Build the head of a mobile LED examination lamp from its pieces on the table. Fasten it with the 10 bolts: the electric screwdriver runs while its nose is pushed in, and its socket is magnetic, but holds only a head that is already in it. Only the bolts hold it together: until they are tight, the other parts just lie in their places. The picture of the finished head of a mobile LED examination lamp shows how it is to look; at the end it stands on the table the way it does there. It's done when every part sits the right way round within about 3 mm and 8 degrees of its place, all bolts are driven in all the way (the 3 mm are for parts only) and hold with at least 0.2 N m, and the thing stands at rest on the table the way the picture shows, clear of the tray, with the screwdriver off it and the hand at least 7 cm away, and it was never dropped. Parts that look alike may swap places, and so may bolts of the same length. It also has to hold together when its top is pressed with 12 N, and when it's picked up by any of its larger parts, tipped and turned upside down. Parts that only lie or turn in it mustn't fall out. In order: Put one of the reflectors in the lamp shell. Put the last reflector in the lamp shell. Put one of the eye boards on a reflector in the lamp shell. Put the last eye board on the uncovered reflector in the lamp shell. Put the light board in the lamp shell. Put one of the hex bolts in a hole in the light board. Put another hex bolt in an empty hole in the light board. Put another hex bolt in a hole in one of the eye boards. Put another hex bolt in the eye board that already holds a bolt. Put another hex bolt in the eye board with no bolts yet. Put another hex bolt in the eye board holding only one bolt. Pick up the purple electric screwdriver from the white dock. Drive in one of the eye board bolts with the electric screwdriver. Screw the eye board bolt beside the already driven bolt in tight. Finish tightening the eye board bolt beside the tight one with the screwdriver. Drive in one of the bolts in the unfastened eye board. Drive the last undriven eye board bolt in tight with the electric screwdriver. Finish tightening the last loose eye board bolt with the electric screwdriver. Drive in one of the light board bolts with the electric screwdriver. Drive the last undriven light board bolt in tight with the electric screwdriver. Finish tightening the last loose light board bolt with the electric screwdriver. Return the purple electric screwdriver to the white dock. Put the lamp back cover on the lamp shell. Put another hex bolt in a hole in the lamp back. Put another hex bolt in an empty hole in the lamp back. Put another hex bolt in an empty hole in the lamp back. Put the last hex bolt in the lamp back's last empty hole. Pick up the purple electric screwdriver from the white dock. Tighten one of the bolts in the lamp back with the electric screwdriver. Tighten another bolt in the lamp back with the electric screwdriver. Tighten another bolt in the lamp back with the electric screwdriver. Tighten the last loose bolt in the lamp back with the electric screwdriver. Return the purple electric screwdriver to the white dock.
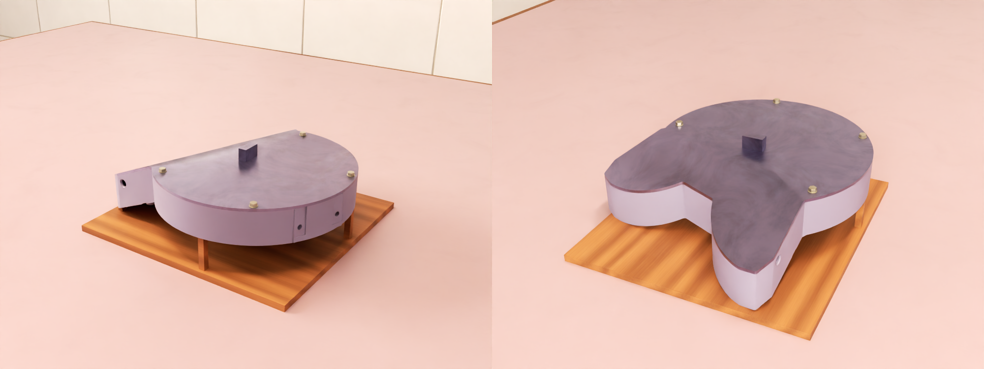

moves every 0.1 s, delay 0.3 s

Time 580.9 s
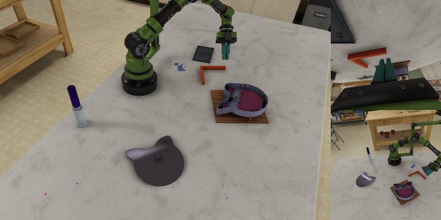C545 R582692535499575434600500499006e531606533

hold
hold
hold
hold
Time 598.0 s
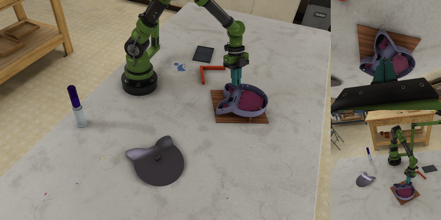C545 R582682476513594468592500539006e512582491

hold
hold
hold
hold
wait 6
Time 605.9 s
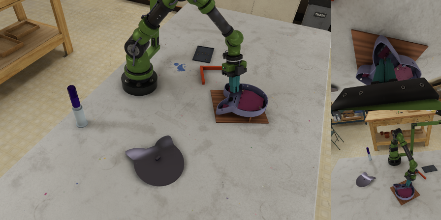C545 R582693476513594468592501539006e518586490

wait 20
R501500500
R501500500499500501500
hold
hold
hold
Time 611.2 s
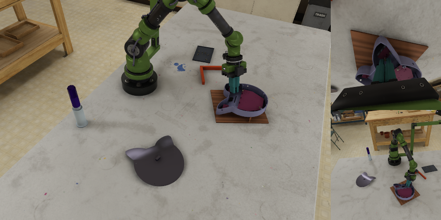C545 R582693476513594468592501539006e518586490

hold
hold
hold
hold
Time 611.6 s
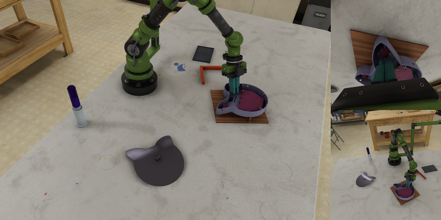C545 R582694476513594468592501539006e519586490

hold
hold
hold
hold
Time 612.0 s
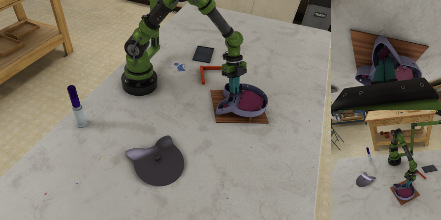C545 R582694476513594468592501539006e519586490

hold
hold
hold
hold
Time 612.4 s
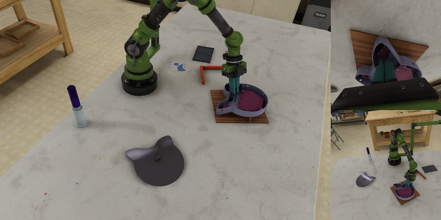C545 R582694476513594468592501539006e519586490

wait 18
R501500500
hold
hold
hold
R500500500500500500504
hold
hold
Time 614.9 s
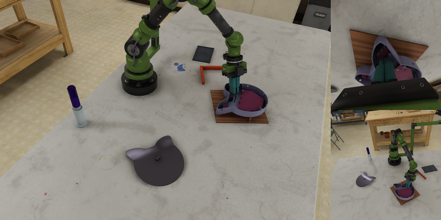C545 R583694476513594468592501539006e519586490

hold
hold
hold
hold
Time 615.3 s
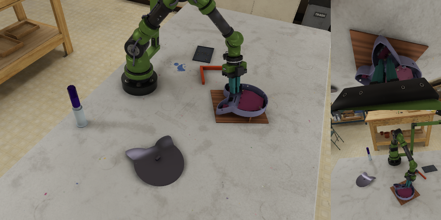C545 R583694476513594468592501539010e519586490

hold
hold
hold
hold
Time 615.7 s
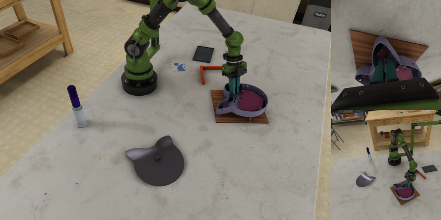C545 R583694476513594468592501539010e519586490

hold
hold
hold
hold
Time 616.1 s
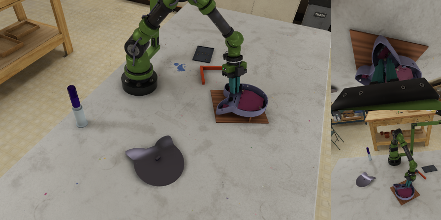C545 R583694476513594468592501539010e519586490

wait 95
R500496500
R500489500
R501482500
R500475500502500501500
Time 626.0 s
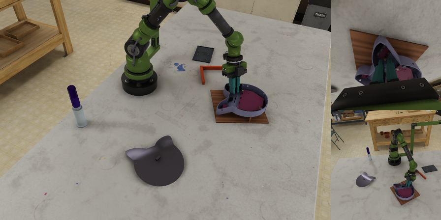C545 R583694476513594468592501539010e519586490

R500475501505500502500
R499481502509500504500
R499487504513500505500
R499489505515500506500
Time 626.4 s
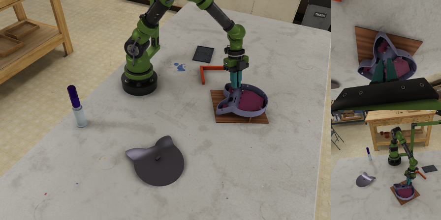C545 R583684476512595470592501539010e515584490

R498491504514500506500
R498492503512500505500
R499493502509500504500
hold
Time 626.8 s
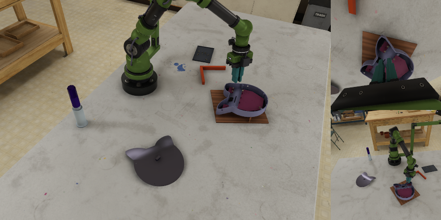C545 R582678478505599489592500539010e512583485

hold
hold
hold
hold
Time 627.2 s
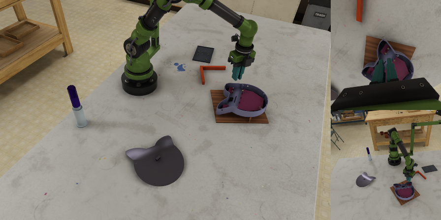C545 R582676479500600500592500540010e512584482

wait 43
R499500504
R496500512500502500500
R493500522500504500500
R490500529500505500500
R488500536500506500500
R487499541500507500500
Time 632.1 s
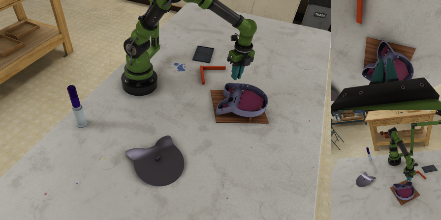C545 R581676481500600500592500539010e512584483

R486499546501508500500
R484500548501508500500
R483501549500508500500
R484501549500509500500
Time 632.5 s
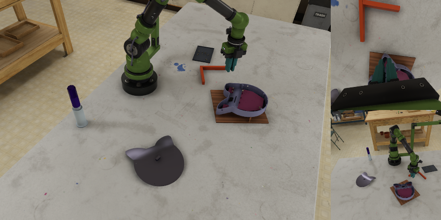C545 R576676496500600499595500530010e509581489

R484501548500509500500
R484502547500508501500
R484502547501508500500
R485501546501508500500
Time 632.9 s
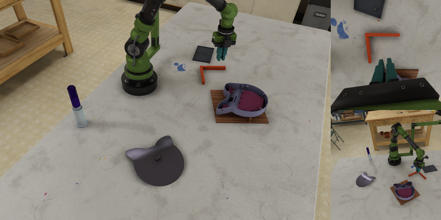C545 R569676518501600500598499517010e506579497

R485500545500508500500
R485499546500508500500e507504513
R485499546500508500500
R486501547501508500500
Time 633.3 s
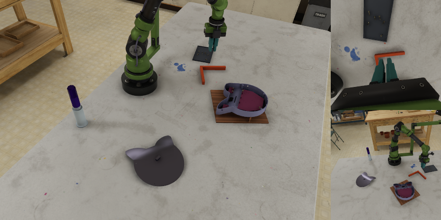C545 R563677539500600500600500505010e507579503

R487506544501508500500
R490514536500506500500
R494521525500504500500
R496525513501503500500
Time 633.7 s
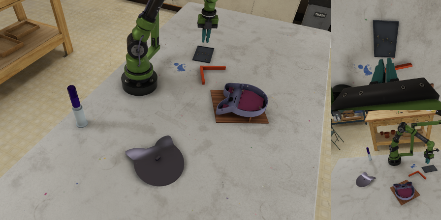C545 R556677559500600500600500493010e510581510

R498524505
R500520501
R500514500
hold
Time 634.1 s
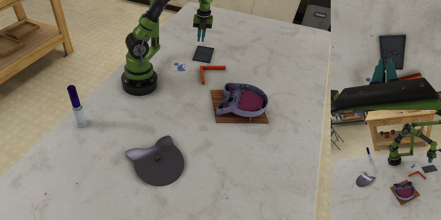C545 R553684570500600500599500486010e516585518

R500501500
hold
hold
hold
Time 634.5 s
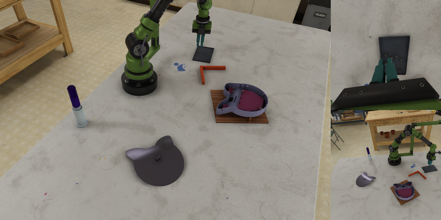C545 R553692571500600500599500485010e518587519

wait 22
R501504504502500502500
R502509510506500505500
R502513512507500506500
R502515511506501506500
R500516507504500504500
R499514503502500501500
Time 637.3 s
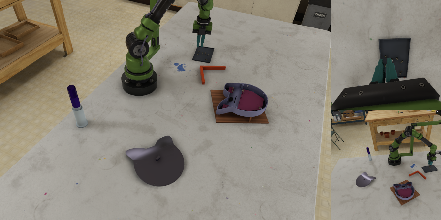C545 R553694573497600504599504485010e521589519

R499510501
R500506500
R501504500
R500504500
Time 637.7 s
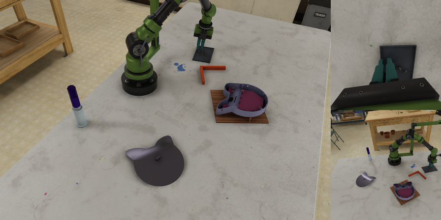C545 R554700576491599510598510485010e526594519

hold
hold
hold
hold
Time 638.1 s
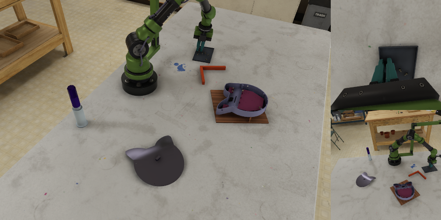C545 R554702576491599511598510485010e527595520

hold
hold
hold
hold
hold
hold
hold
hold
hold
hold
hold
hold
hold
hold
hold
hold
R500501500
hold
hold
R500502500
R500503499
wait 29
R500502499
R500501499
hold
hold
R500501499500500500497
hold
hold
hold
R500501499500500500497
hold
